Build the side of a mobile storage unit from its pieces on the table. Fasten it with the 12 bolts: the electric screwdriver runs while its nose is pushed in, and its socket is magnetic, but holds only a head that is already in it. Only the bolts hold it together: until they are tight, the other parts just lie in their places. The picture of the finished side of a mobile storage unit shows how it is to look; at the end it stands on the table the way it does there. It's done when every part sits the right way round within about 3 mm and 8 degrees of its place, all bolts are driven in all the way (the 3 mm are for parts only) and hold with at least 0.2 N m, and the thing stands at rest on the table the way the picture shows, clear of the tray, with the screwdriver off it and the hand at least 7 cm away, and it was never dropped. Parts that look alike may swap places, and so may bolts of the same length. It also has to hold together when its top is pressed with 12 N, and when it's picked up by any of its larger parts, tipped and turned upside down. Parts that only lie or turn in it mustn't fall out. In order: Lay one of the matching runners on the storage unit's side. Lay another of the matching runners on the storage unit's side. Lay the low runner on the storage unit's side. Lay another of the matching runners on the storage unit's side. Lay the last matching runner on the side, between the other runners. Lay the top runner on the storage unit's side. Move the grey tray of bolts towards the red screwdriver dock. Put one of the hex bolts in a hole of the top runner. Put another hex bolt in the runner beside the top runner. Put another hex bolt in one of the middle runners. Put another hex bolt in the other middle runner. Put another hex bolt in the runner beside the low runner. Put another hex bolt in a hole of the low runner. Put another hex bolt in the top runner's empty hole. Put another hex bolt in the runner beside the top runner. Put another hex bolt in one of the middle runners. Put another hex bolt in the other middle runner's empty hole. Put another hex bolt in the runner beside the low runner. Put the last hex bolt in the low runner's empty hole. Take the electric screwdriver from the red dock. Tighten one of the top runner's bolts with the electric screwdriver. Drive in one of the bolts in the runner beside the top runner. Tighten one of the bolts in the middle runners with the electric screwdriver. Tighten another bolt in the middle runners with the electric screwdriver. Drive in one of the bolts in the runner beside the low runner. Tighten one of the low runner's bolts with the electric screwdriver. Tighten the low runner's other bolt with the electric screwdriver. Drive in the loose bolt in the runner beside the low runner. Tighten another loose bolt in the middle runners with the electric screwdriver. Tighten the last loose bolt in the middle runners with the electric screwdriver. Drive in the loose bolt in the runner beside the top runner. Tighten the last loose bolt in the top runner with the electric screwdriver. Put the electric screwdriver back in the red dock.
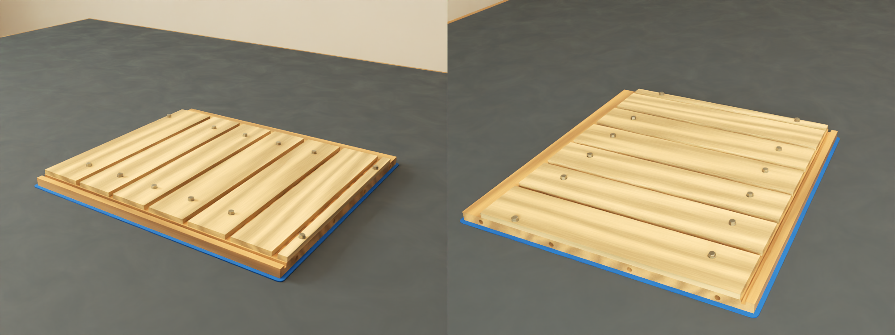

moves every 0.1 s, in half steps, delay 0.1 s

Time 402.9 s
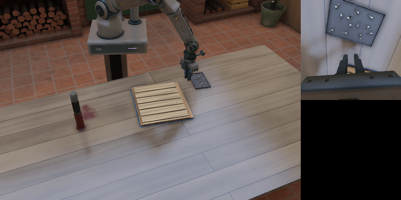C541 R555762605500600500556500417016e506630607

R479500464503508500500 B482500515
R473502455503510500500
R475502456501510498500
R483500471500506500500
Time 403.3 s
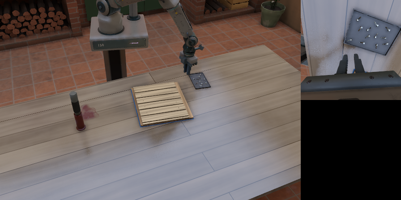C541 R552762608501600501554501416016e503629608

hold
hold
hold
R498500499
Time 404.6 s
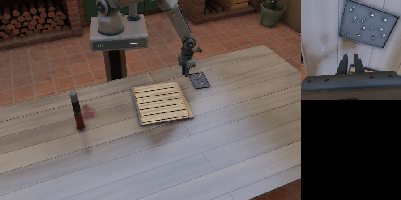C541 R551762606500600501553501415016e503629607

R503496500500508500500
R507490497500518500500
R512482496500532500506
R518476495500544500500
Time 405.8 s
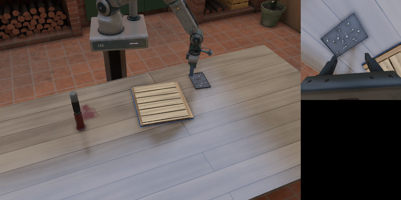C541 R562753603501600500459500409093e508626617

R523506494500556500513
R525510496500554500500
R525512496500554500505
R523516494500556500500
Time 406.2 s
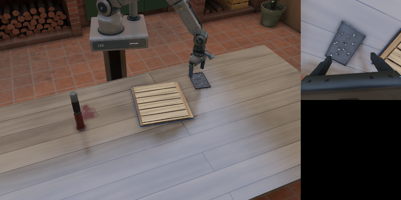C541 R567755603501600499425500434110e513630621

R522520493498556499500
R519524494498552499500
R521524495500548500500
R517522497500538500500
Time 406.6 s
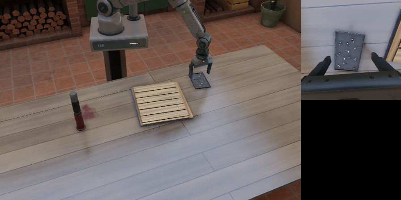C541 R572760602500600499405500469110e517637625

R511516498500524500500
R506510499500510500500
R501506498
R498504499500500500500
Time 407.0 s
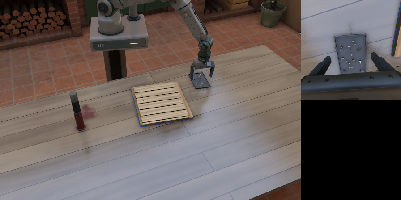C541 R573763601500600499402500480110e519640625

hold
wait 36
R499504504
R497508508
R496516512
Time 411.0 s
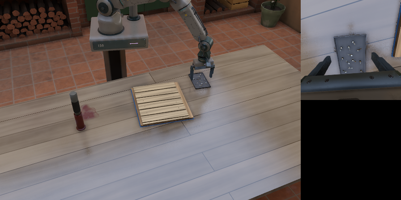C541 R573764602500600499402500480110e519640626

R496520512
R496522512
R498520510
R497518508498502499500
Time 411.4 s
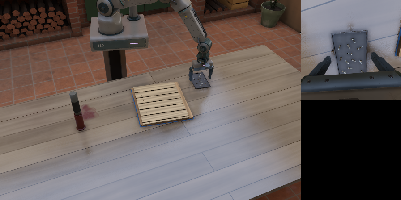C541 R572768604500600499402500480110e521643627

R497514508
R498508506500500500500
R499504502
R498502499
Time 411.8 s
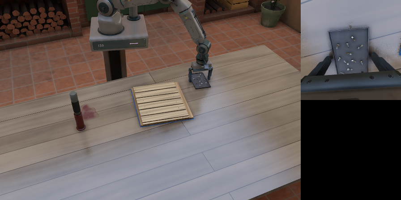C541 R572771606500600498402500480110e521644627

R498502499
hold
hold
R500500500
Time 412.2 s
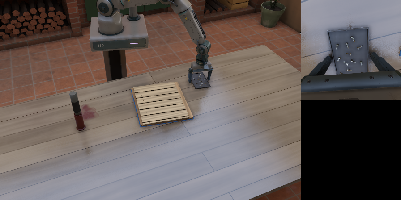C541 R572771606500600498402500480110e521644627

R502502501500500500470
hold
hold
hold
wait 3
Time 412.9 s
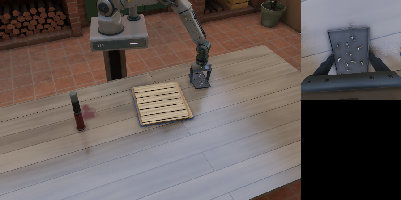C541 R572772606500600498402500480096e522644627

hold
hold
hold
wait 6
R499498502
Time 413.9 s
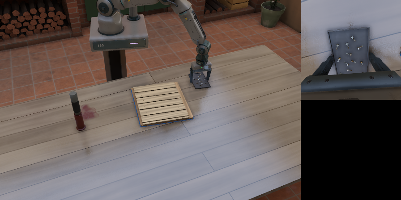C541 R572772606500600498402500481096e522644627

R499494502
R494490501
R487482498
R474474492
R461468485
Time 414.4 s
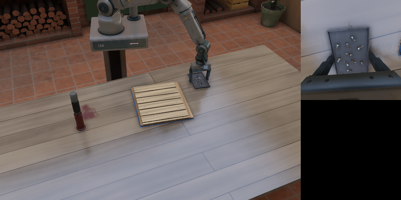C541 R570770606500600498402500480096e520641627

R448472481
R433478478
R416482473
R405482468
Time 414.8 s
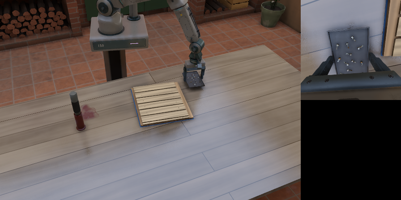C541 R558766601500600498402500480096e514632622

R400484465
R399486463
R399488463
R401490463
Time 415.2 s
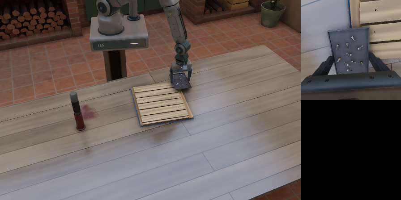C541 R536764593501600498402500480096e504625613

R404492463
R407494462
R406494464
R405494465
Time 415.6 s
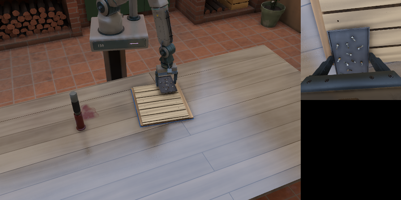C541 R515763585500600498402500480096e492621603

R401496467
R401498467
R401498470
R402498469
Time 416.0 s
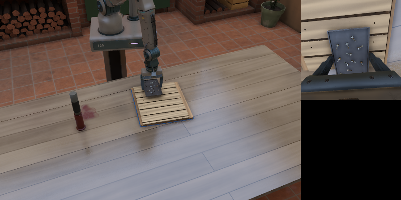C541 R494764578501600498402500480096e479620594

R401500467
R402500466
R406500466
R414500467
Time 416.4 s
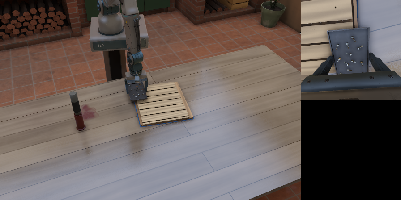C541 R473765570500600499402500480096e463620586

R419504470
R425508475
R439512479
R453514484
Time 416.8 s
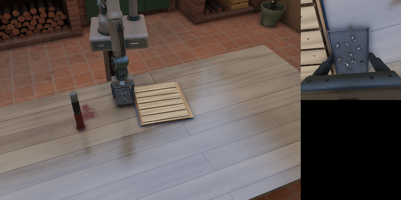C541 R455768564500600499402500480096e449623581

R471514489
R483510496
R494504498
R497500500
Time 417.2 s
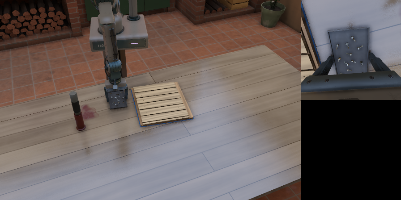C541 R450771562500600498402500480096e446626579

R500498500
hold
hold
hold
